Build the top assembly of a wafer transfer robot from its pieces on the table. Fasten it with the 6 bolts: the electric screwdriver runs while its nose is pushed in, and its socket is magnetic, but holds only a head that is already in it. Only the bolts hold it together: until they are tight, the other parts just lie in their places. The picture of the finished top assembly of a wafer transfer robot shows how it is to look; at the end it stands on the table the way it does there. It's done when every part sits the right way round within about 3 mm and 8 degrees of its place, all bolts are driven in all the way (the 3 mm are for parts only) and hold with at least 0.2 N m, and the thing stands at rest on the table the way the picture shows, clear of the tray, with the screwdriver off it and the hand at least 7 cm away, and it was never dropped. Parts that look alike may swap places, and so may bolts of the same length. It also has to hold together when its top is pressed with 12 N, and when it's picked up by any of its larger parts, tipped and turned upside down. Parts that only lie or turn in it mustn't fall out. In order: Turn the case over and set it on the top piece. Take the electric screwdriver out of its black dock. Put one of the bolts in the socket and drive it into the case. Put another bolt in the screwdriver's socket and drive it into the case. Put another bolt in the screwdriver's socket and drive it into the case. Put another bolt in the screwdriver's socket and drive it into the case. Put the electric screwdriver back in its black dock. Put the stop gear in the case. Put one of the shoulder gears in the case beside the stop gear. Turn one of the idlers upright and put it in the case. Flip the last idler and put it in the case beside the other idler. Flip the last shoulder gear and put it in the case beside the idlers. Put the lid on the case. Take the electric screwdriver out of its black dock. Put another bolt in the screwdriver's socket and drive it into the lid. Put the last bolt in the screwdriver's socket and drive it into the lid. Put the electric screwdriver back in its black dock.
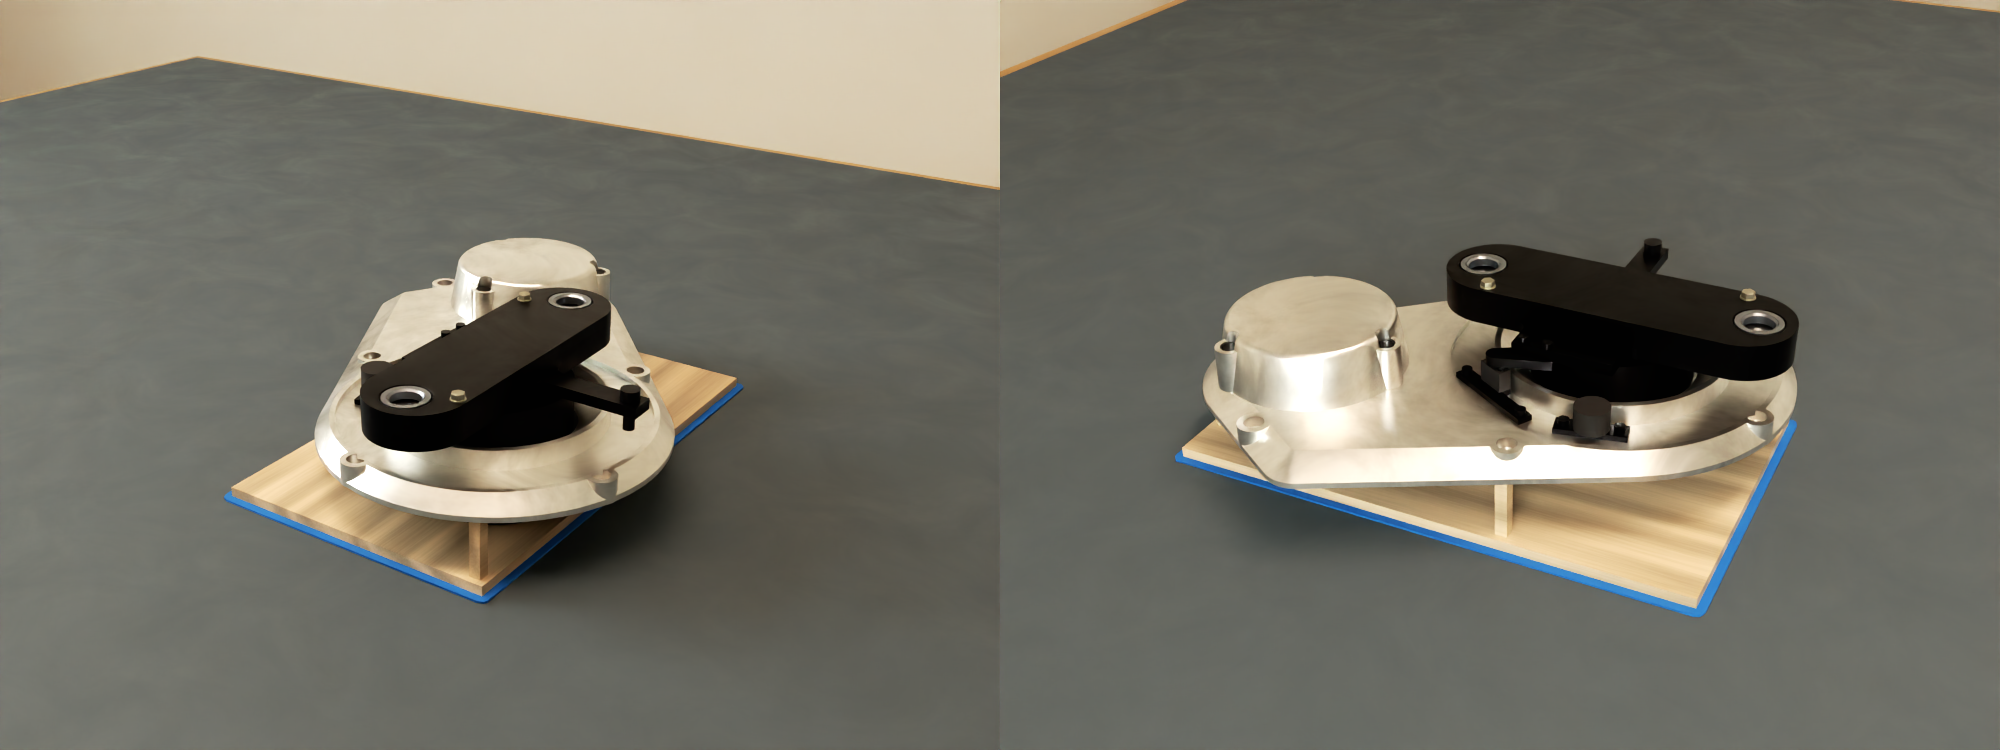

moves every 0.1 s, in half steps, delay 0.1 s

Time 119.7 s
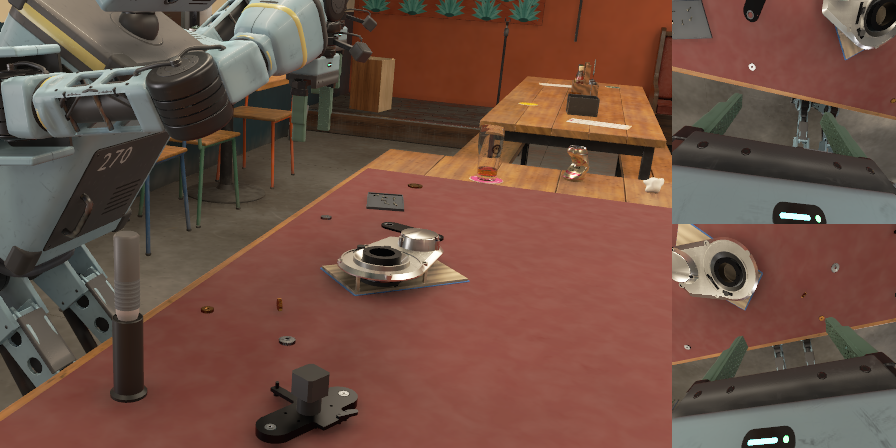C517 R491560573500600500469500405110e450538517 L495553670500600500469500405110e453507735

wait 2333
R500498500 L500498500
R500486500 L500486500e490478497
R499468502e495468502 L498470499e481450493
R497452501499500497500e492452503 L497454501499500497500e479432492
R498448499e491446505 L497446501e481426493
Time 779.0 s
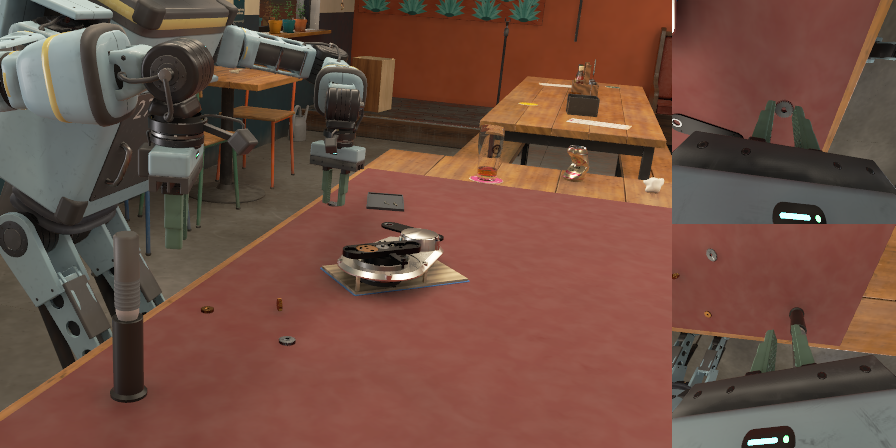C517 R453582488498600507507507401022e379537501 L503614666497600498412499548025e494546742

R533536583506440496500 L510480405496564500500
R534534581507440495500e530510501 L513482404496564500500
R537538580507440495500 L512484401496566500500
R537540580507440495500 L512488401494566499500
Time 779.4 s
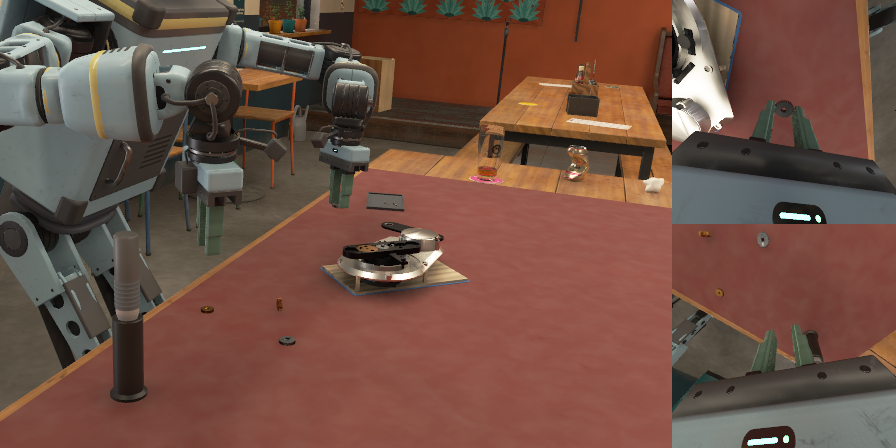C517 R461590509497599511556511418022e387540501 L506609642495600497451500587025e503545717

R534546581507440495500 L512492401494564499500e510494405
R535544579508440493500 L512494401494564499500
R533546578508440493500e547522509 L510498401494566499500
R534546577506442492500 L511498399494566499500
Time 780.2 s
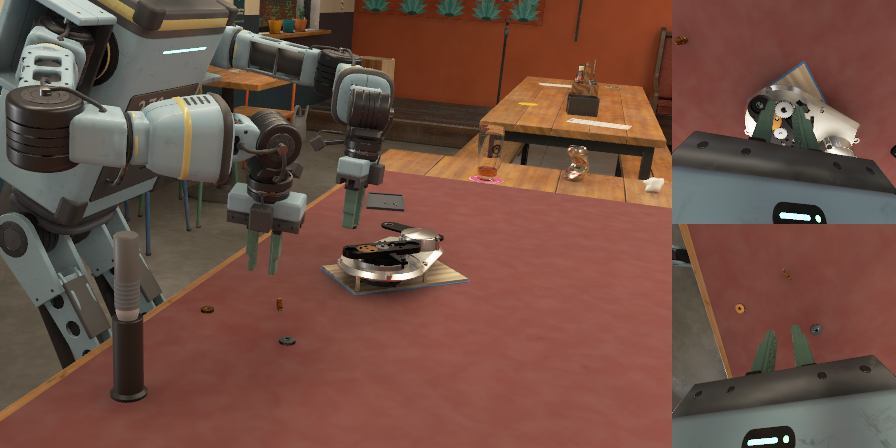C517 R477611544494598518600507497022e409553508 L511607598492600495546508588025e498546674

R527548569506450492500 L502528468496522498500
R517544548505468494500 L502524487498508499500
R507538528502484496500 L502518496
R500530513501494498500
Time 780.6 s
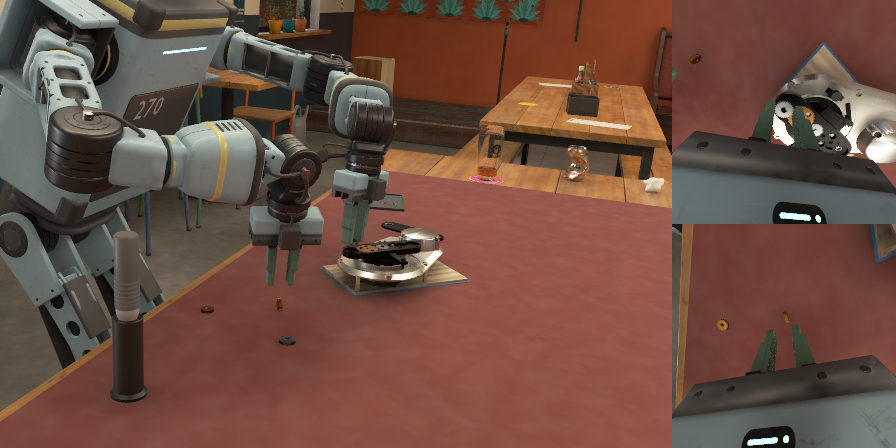C517 R481620556493598520596501527022e416558512 L511612592492600495558509581025e495548669

R500518504
R499510502e500496500
hold
hold
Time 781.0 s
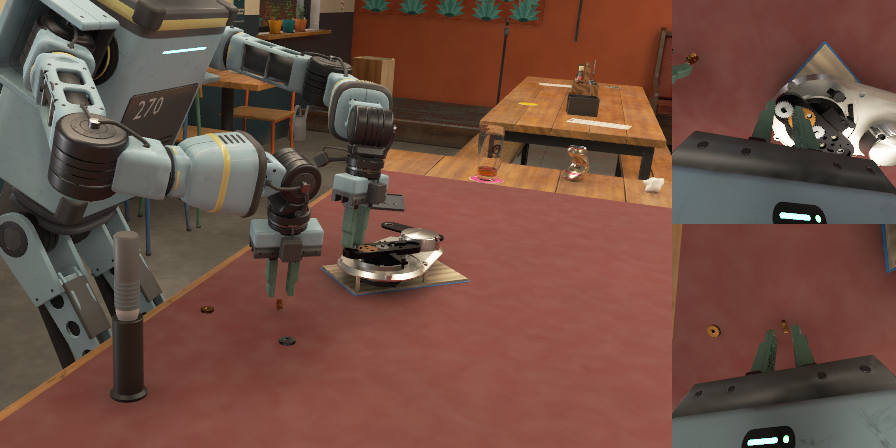C517 R481625558493598520595500530022e417560513 L511613592492600495558509581025e495549668

hold
hold
hold
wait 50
L498502499500498500500
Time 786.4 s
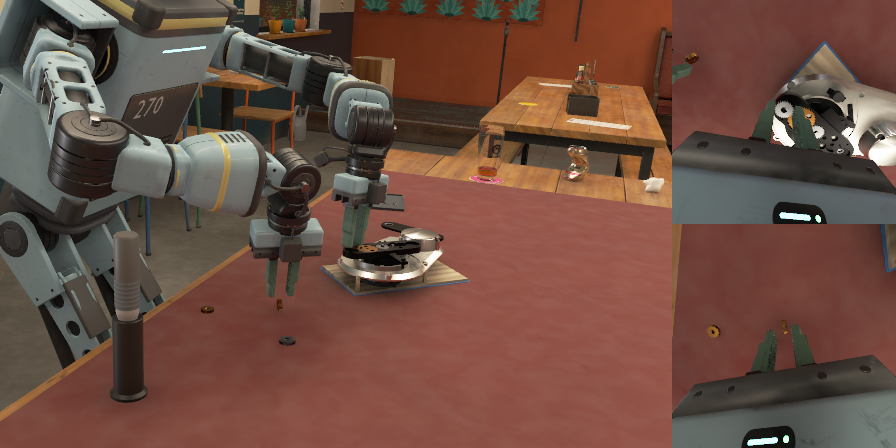C517 R481625558494598520595500530022e417560513 L511613592492600495558509581025e495548668

L498504499
L500504500501498503500
L500504500
L500504500500500500500
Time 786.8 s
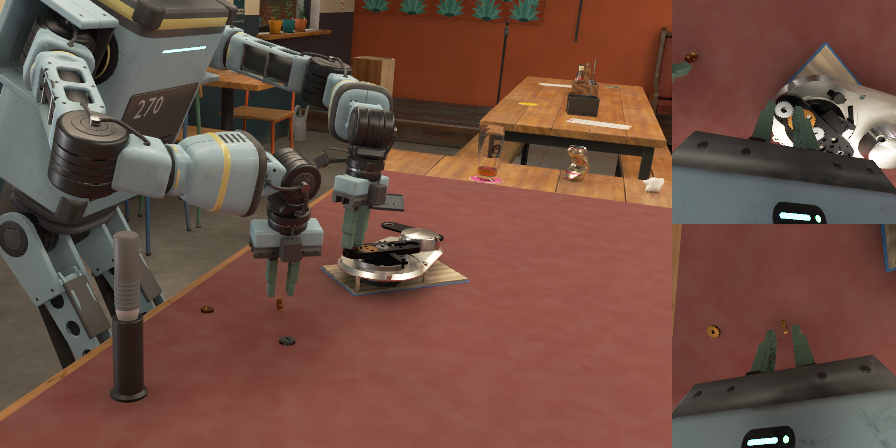C517 R481625558494598520595500530022e417560513 L511613592491599495557509582025e495549668

L500504500
L500504500
L500504500
hold
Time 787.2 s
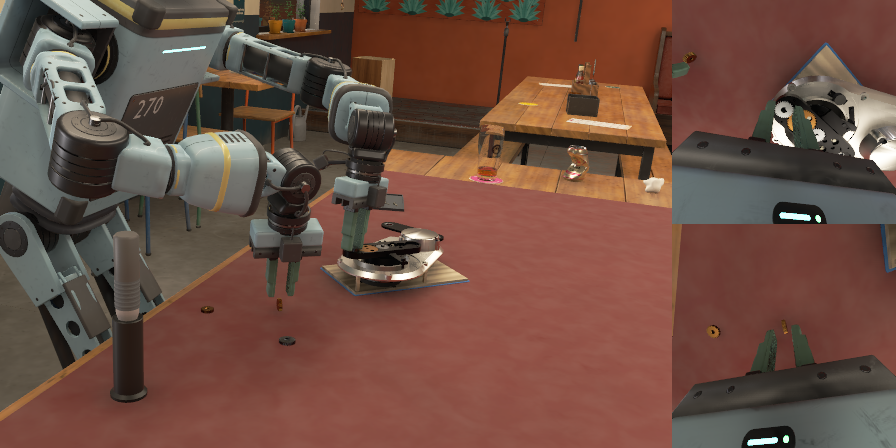C517 R481625558494598520595500530022e417560513 L511614592491599495557509582025e495549668

hold
L502500501501500498500
L502500501502500496500
L503502499502500496500
L503502499502500496500
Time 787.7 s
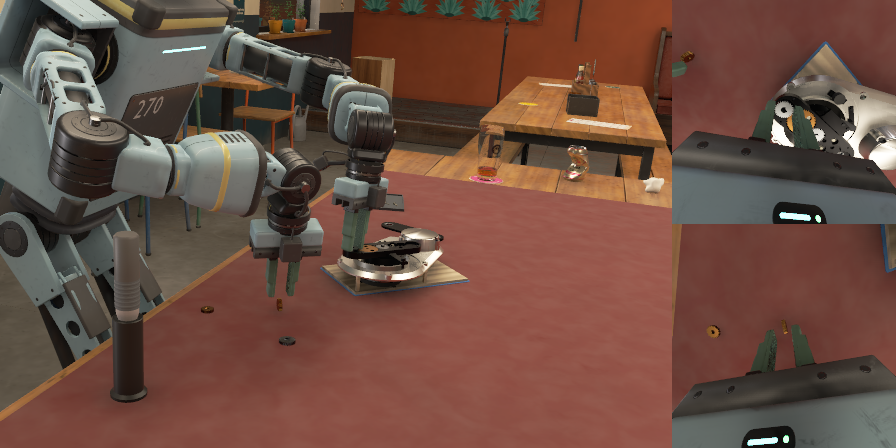C517 R481625558494598520595500530022e417560513 L512614592492600495557508582025e495549668

L502500501502500496500
hold
L499500502
L499500502501500498500
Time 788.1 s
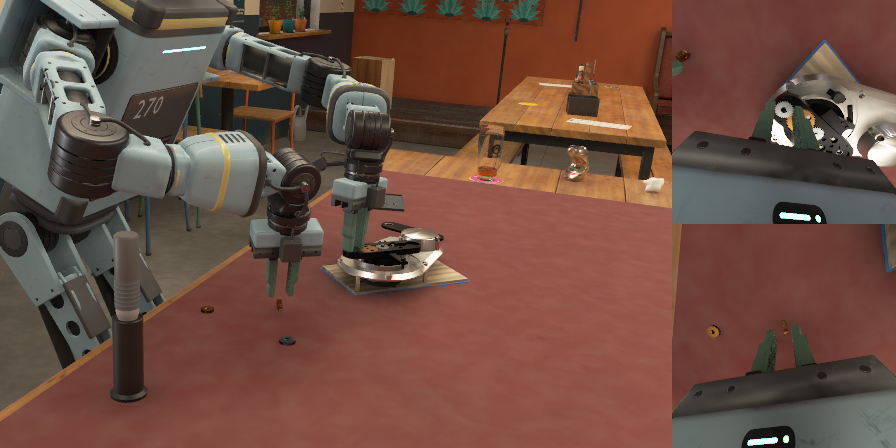C517 R481625558494598520595500530022e417560513 L512615592495600497557506582025e495549667

L500500500
L501500498502500496500e502492496
L501502498502500496500
L500502500503500495500
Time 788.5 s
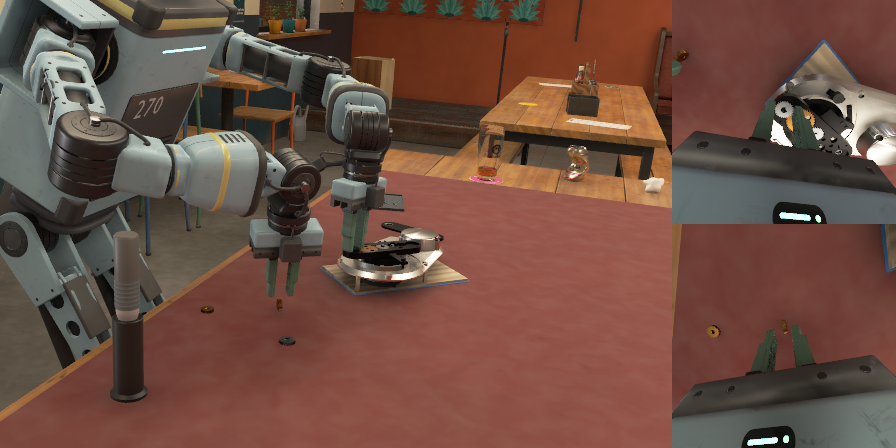C517 R481625558494598520595500530022e417560513 L512615592496600497557504582025e495548667

L500502500503500495500
L500502500504500497500
hold
R500500500
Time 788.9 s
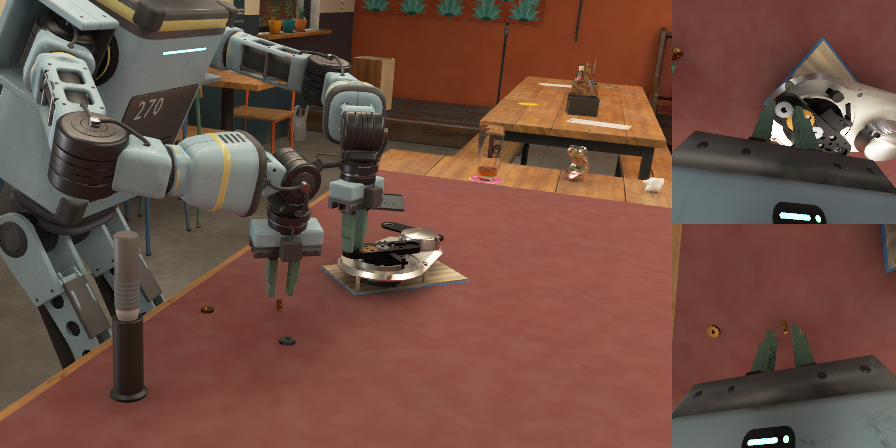C517 R481625558494598520595500530022e417560513 L512615592500600500558500582025e494548666

L500502500
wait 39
L500502500500500500514
L500502500500500500506
L500502500
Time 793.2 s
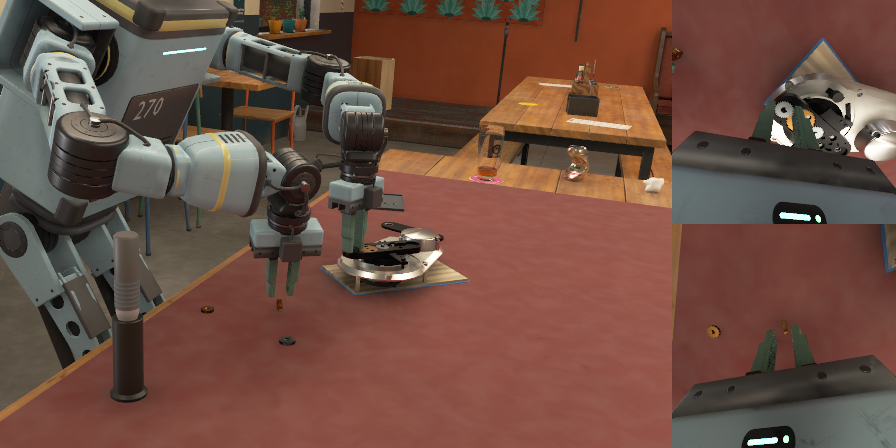C517 R481625558494598520595500530022e417560513 L512615592499600500558500582028e494548666

hold
hold
hold
hold
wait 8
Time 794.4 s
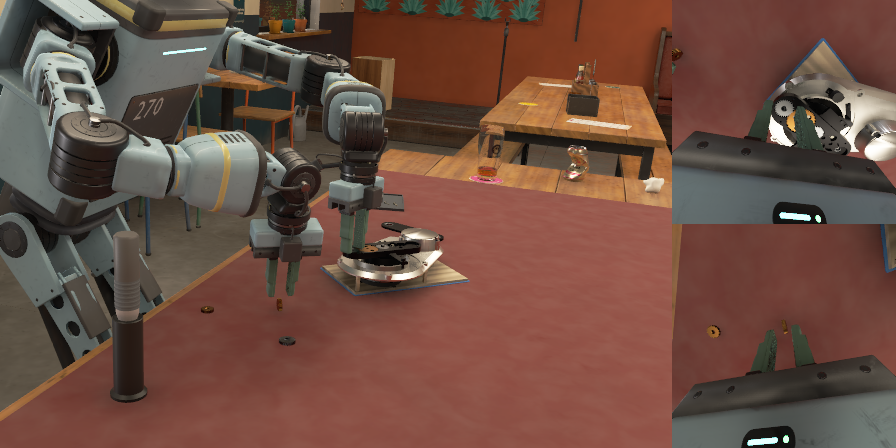C517 R481625558494598520595500530022e417560513 L512615592499600500558500582031e494548666

hold
hold
hold
hold
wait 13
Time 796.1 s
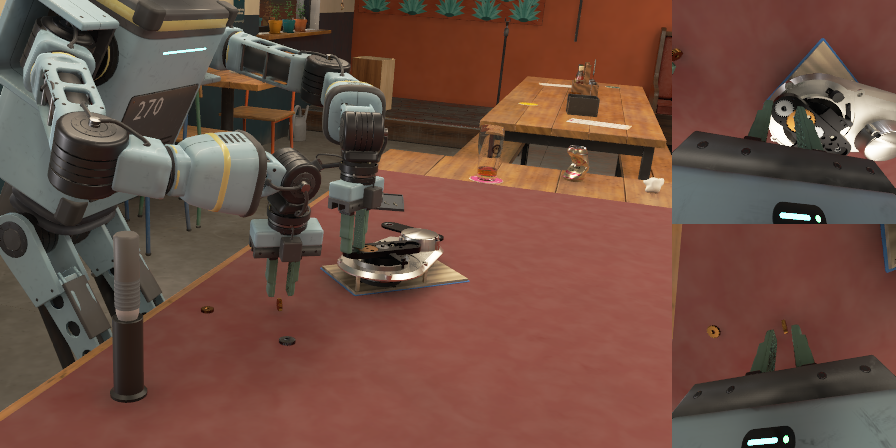C517 R481625558494598520595500530022e417560513 L512615592499600500558500582031e494548666

hold
hold
hold
hold
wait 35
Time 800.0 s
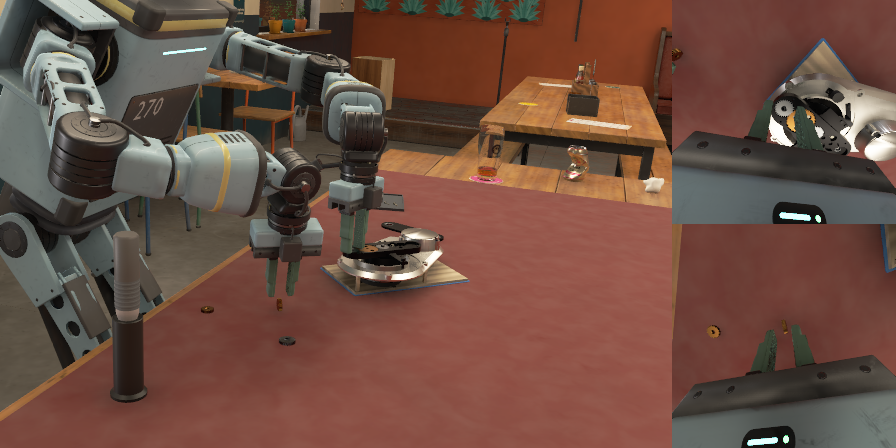C517 R481625558494598520595500530022e417560513 L512615592499600500558500582031e494548666

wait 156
R500504500
R502508501
R502512501
R501514503
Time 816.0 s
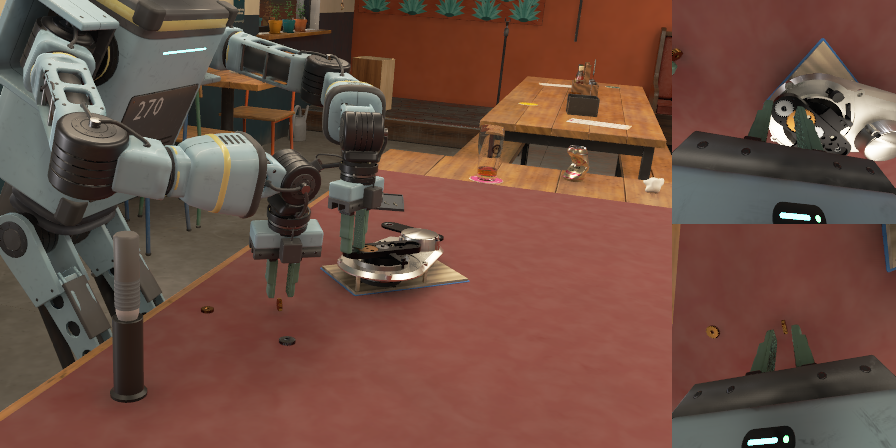C517 R481625558494598520595500530022e417560513 L512615592499600500558500582031e494548666

R499514502
R499510502
R502506501
R502504501
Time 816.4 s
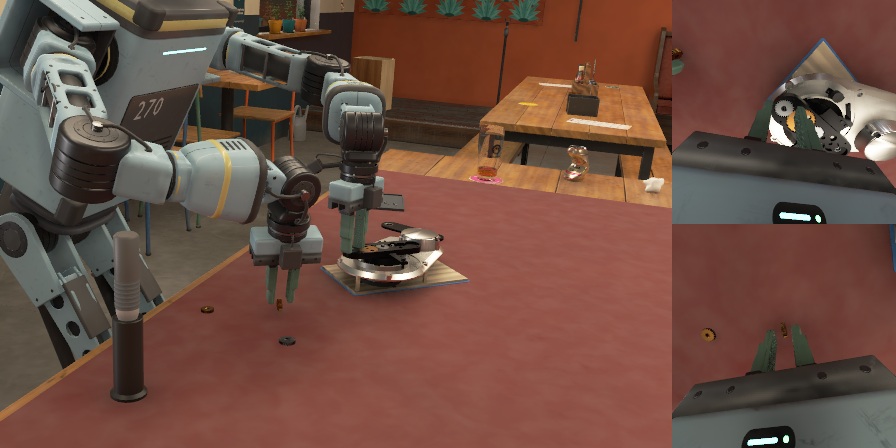C517 R481628558493598520595500530022e417562513 L512615592499600500558500582031e494548666

R500504500
hold
hold
R500500500500500500478
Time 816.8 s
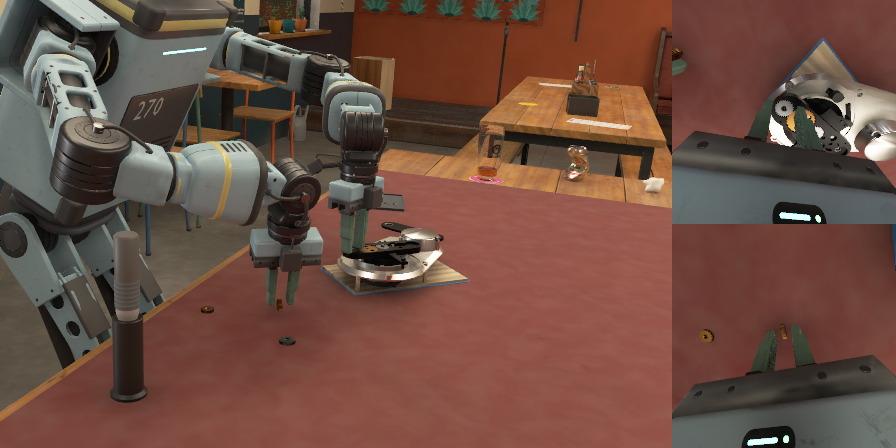C517 R481629558493598520595500530022e417562513 L512615592499600500558500582031e494548666

hold
hold
hold
hold
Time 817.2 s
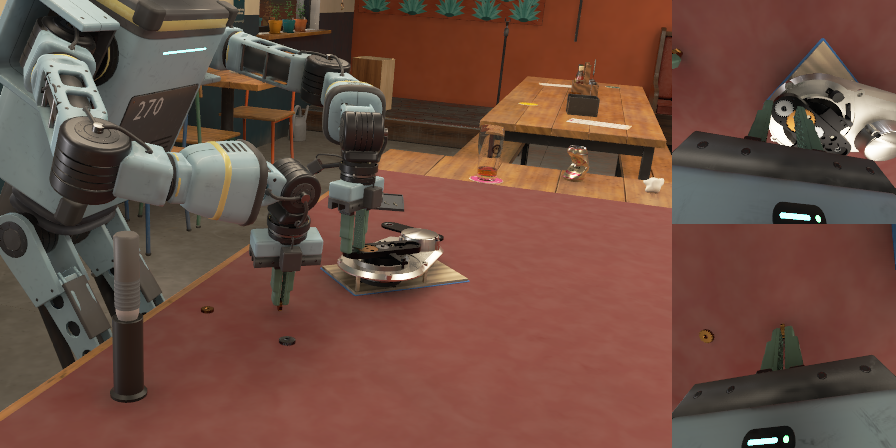C517 R481629558493598520595500530005e417562513 L512615592499600500558500582031e494548666

hold
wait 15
R500494500
R502482501
R503470504503504499500
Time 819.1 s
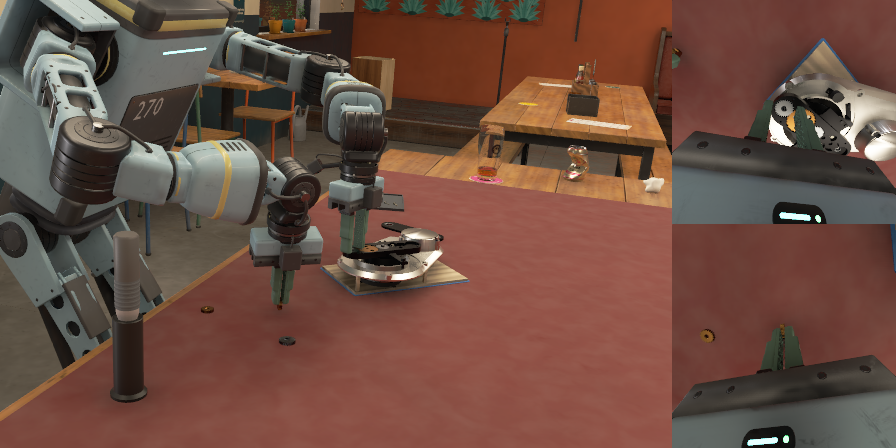C517 R481628558493598520595500530005e417562513 L512615592499600500558500582031e494548666

R504460511506514501500
R506458521514526503500
R513462528525540503500
R515466534530548506500
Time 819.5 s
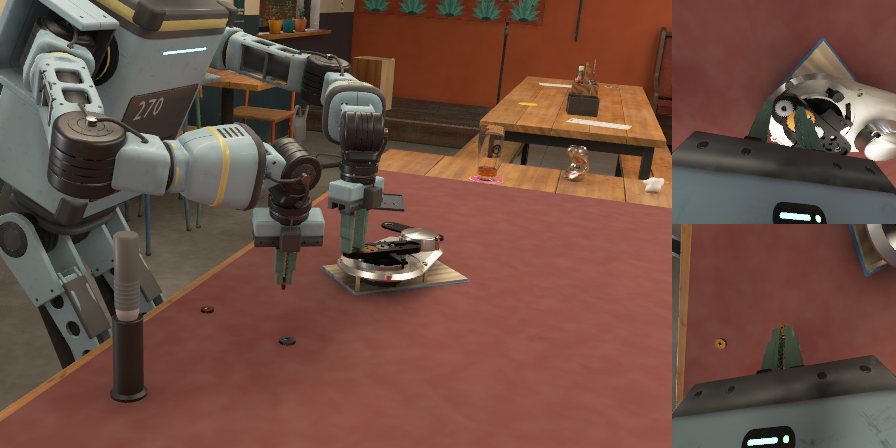C517 R483619562497596529599499515005e416560512 L512615592499600500558500582031e494548666

R516468536531550509500e487500496
R517466539534550512500
R517466539535548515500
R515466538536546517500
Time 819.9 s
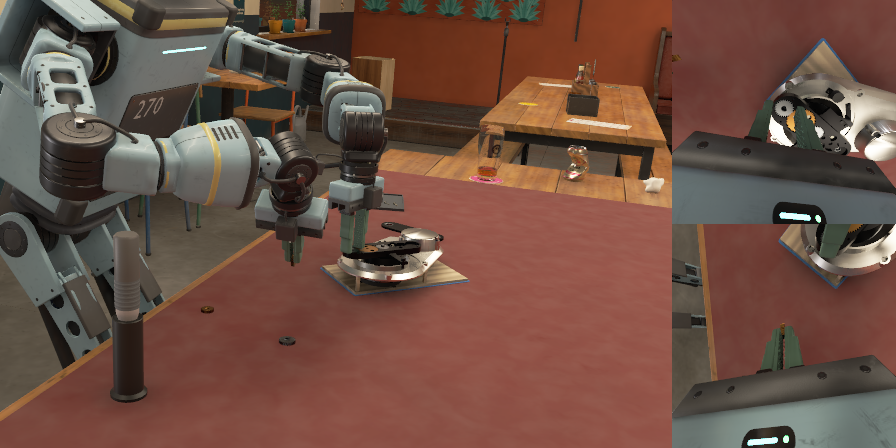C517 R486612570505586551597508478005e413560511 L512615592499600500558500582031e494547666

R515464538536546517500
R515466538537544520500 L500496500
R515468538540540524500 L500484500
R517468539541538526500 L501468503500496500503
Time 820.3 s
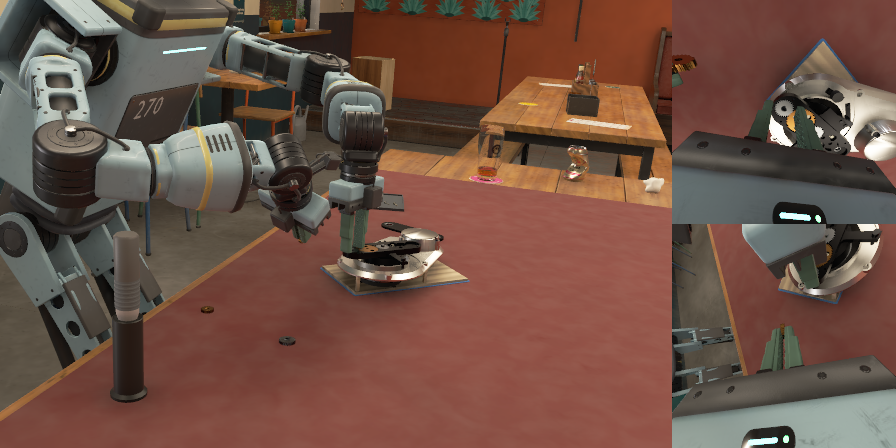C517 R490603579515568572579535450005e410564512 L512614592499600500558500582031e494547666

R517468539542536529500e497514505 L498454508500486500500
R517470539542532529500 L493446514500472500500
R516472541543530530500 L490448520500454500500
R517472539544528533500 L490452524500442500500
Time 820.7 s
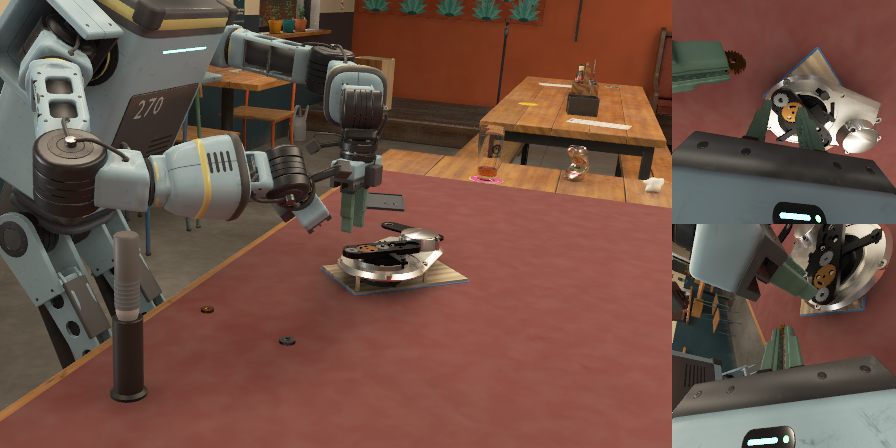C517 R494597588522547586554567450005e410568513 L511603595500600500539500592034e497542671

R517472539544524533500 L490452526500438500500e515470529
R517474539544520533500 L490452526500438500500
R517474539545518535500 L487452527502438501500
R517474539546516538500e508532520 L487454531502438501500
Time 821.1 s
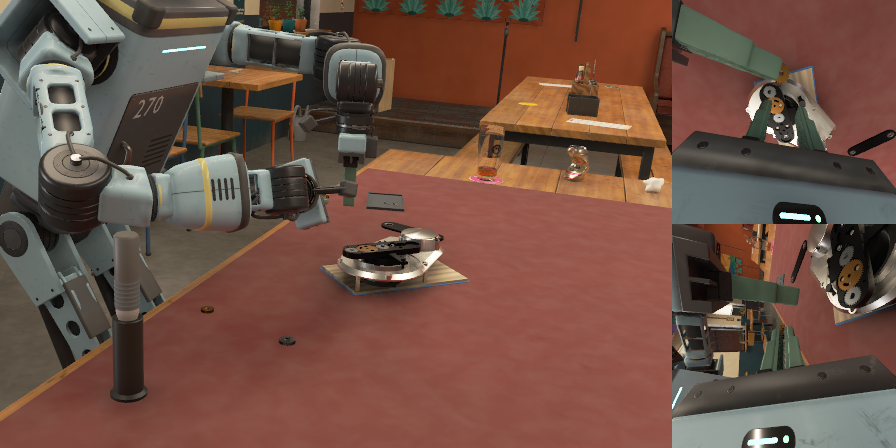C517 R497591597527523594525592470005e411575518 L508592601500600500492500600034e500536678

R517472539547512536500 L487454531500438500500
R516478541542508532500 L489456532499438502500e508472533
R515484538528506520500e511532532 L489454532501438503500
R514492536513502511500 L487462531502440501500
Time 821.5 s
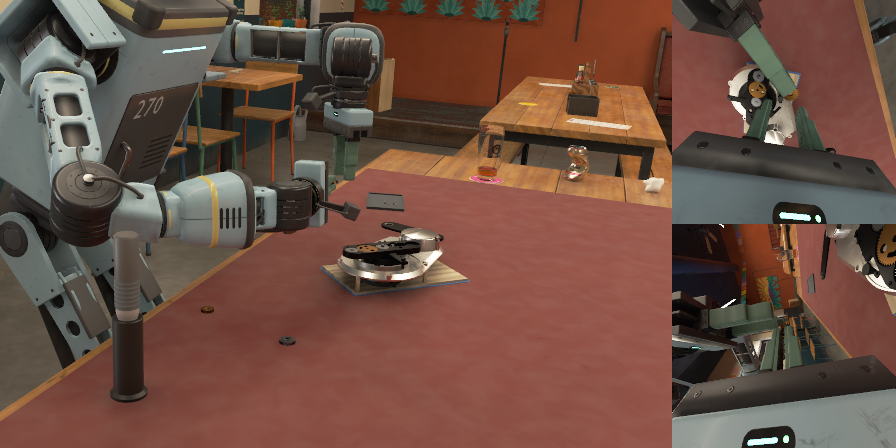C517 R501586606531501595502600498005e413582524 L505581608500600499447501585034e502530685

R509498527 L489482528502450501500
R506496519 L493492519500462500500
L496510509
L498516504500496500500
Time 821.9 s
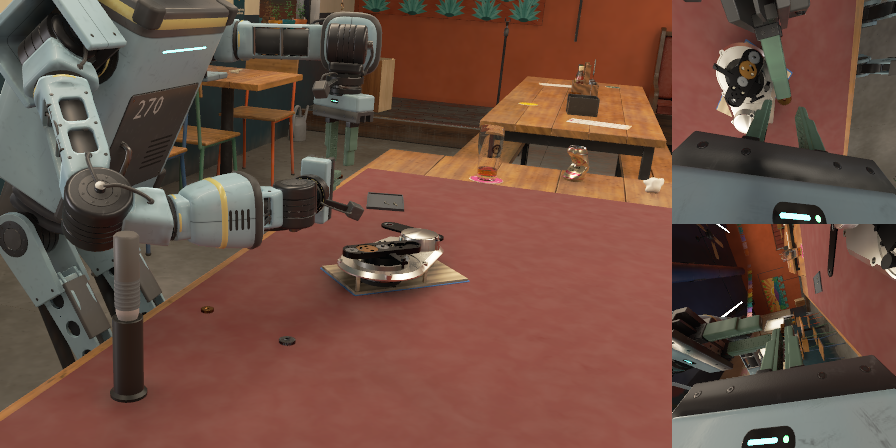C517 R502585610531500595500600500005e415583526 L504579612500600500426500567034e503529689

hold
hold
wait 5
L500502500
hold
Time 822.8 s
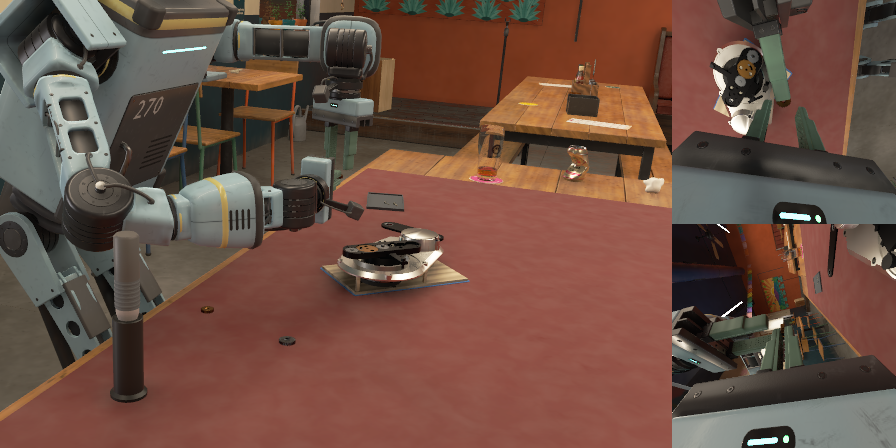C517 R502585610531500595500600500005e415583526 L503581612500600500426500567034e503530690

hold
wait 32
L501504498
L501508498
L501512498
